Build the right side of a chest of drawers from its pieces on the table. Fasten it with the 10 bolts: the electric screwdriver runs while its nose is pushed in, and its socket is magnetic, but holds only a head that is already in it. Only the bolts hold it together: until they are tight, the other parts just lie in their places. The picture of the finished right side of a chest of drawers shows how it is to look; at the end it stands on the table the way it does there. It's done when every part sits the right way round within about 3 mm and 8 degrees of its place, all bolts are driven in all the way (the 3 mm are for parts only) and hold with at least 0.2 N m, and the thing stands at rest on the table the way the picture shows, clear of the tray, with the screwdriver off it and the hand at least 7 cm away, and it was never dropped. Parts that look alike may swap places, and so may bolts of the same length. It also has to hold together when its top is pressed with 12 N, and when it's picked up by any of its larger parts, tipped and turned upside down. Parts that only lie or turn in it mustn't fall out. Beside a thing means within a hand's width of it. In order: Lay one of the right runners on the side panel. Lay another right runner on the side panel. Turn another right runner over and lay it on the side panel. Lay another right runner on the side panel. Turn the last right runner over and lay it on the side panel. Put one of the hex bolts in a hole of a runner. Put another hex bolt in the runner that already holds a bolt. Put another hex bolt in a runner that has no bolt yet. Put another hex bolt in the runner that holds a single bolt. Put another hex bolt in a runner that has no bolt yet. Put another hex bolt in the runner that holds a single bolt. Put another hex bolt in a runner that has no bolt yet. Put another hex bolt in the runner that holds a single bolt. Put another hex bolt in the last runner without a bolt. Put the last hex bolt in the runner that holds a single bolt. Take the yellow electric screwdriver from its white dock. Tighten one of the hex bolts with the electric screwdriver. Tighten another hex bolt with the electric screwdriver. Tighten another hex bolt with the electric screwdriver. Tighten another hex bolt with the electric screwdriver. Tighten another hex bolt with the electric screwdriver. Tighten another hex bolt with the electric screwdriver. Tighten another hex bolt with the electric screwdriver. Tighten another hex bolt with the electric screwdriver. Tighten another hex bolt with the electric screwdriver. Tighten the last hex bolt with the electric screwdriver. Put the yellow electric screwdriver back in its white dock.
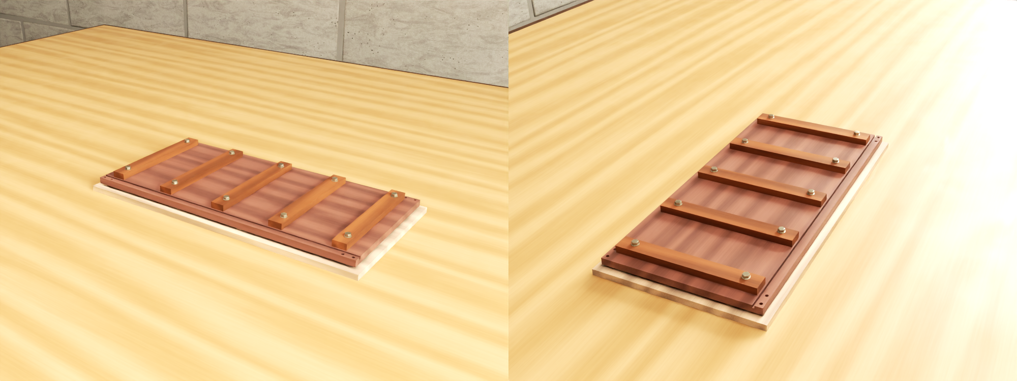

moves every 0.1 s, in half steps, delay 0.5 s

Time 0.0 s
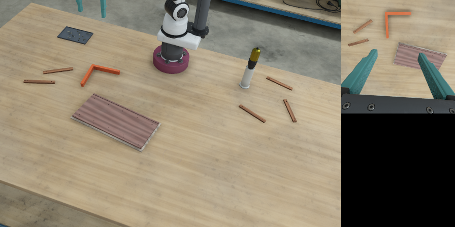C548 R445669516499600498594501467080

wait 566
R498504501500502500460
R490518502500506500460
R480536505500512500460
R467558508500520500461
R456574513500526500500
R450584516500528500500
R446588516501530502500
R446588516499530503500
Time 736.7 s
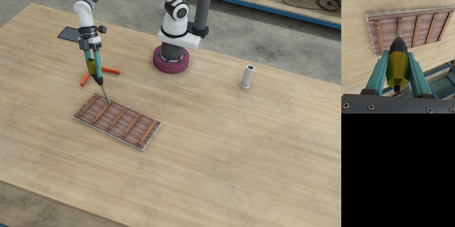C548 R448717486515587453577460451033

R490474507507508510500
R489474505514516518500
R488478503520524526500
R487482499525528531500
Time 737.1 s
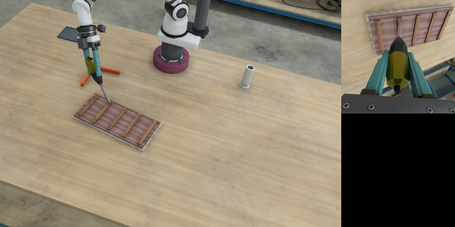C548 R447715486515587453577460451033

R486484498525528531500
R487492495520524524500
R490500493514516516500
R496502495509510509500
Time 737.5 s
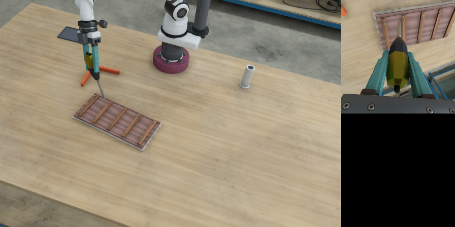C548 R445711488499592461575475439033

R497502499
R500498500
hold
hold
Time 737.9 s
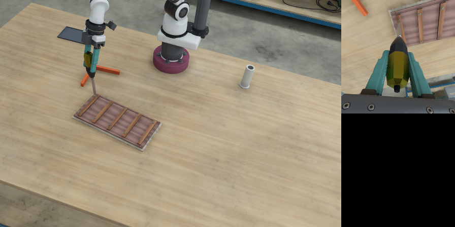C548 R442710487477595477566498425033

hold
hold
hold
hold
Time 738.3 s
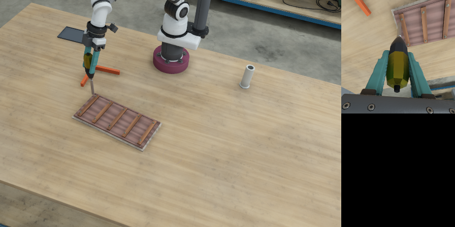C548 R441710487475594479565501424033

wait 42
R508502503
R517506503
R514508502498500501500
R507508501
R503508501
R500508500
R500508500
R500510500
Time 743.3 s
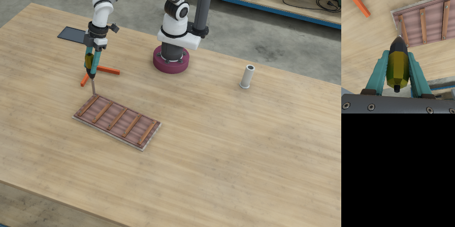C548 R443711487474594479565501424033

R501510502
hold
R500506500
R500508500
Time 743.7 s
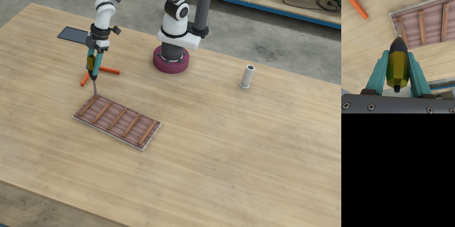C548 R444713488474594478565500424033

hold
R500506500
R500506500
R500508500
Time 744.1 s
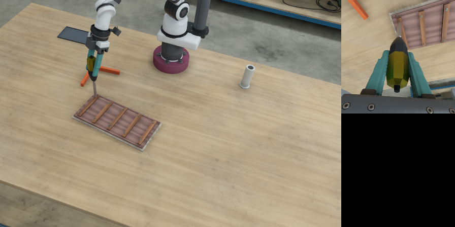C548 R444713488474594478565500424033

hold
hold
R500506500
R500508500
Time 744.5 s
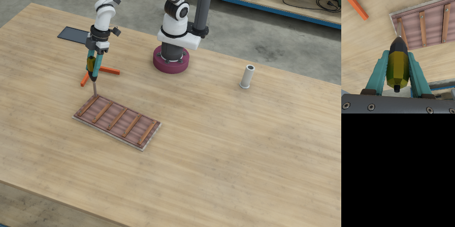C548 R444714488474594479565501424033

hold
hold
hold
R500508500
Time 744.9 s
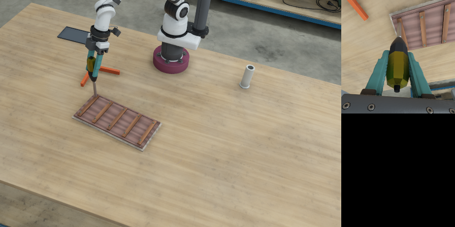C548 R444714488474594479565501424033

hold
hold
hold
R500508500
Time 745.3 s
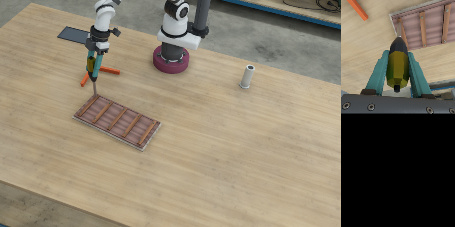C548 R444714488474594479565501424033

hold
hold
hold
hold
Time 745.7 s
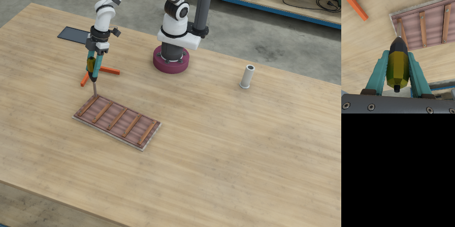C548 R444715488474594479565500424033

hold
R500508500
hold
hold
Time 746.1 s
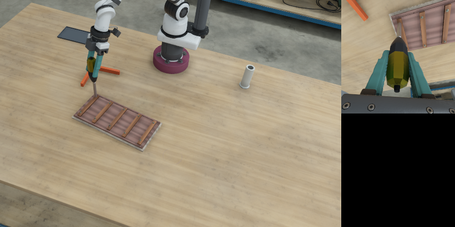C548 R444715488474594479565500424033

hold
hold
hold
hold
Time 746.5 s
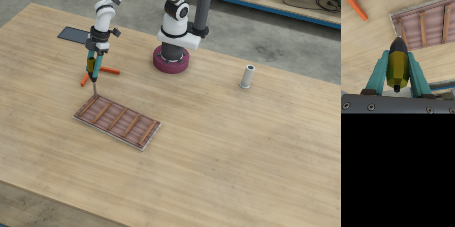C548 R444715488474594479565500424033

R500508500
hold
hold
hold
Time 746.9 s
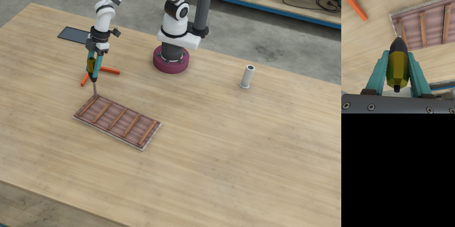C548 R444715488474594479565500424033

hold
hold
R500508500
hold
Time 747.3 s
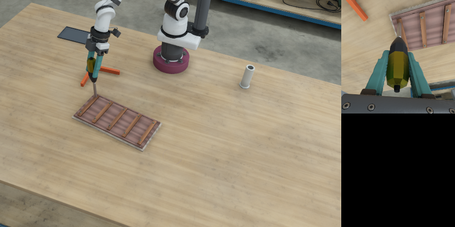C548 R444715488474594479565500424033

hold
R500506500
hold
hold
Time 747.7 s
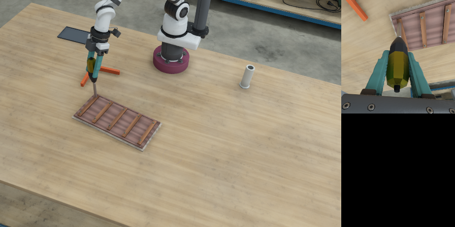C548 R444715488474594479565500424033

R500508500
hold
hold
hold
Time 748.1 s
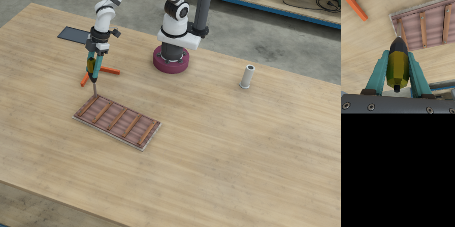C548 R444716488474594479565500424033

hold
hold
hold
hold
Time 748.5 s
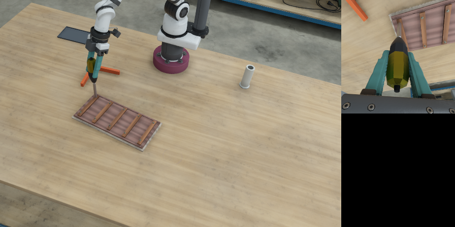C548 R444716488475594479565500424033

hold
hold
hold
hold
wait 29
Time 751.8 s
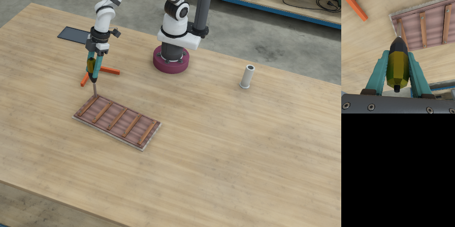C548 R444716488475594479565500424033

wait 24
R500504500
R502500499
R502496499
R501496497
R504500494503500501500
R509500490504500505500
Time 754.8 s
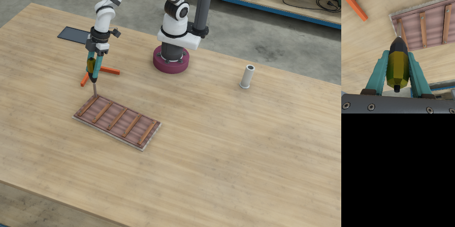C548 R444715488474594479565500424033

R515502485508500507500
R518502481511498510500
R522504477515498513500
R523506474515500515500
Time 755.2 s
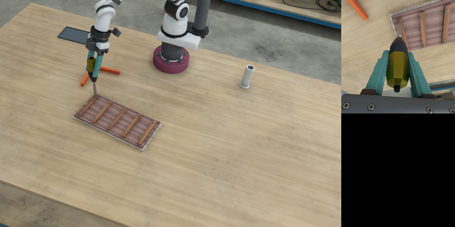C548 R444715487474594480565502424033

R523508474515500515500
R522508475515498513500
R519508478512498512500
R516506482509498511500
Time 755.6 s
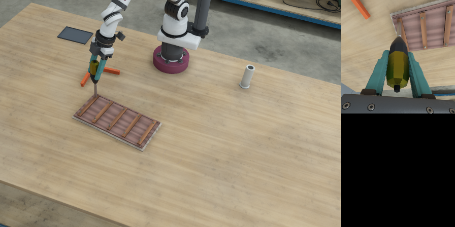C548 R447715484465593490564516425033

R510504489506498508500
R506502493503498503500
R503498497501500502500
R503494497
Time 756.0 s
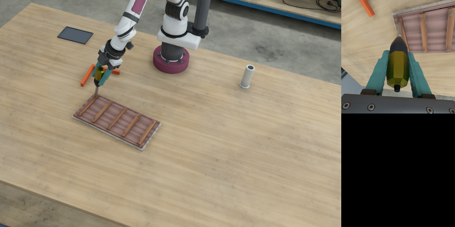C548 R451716479452588504560537429033

R503488497500500500500
R502484495499500498500
R493478490496500495500
R479476483491500491500
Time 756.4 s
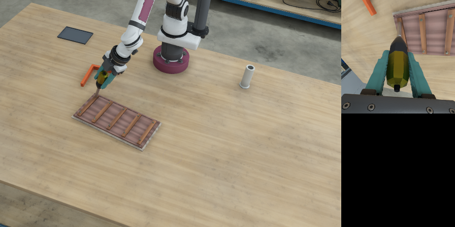C548 R452716478449586506559540430033

R450476472484500483500
R427478465474500477500
R416480459469500474500
R418484460468500477500
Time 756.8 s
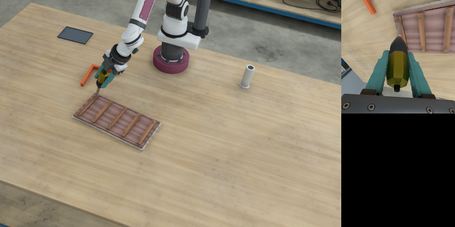C548 R452714476451587505560538430033

R435494468475500483500
R457500478483498490500
R479502487491500495500
hold
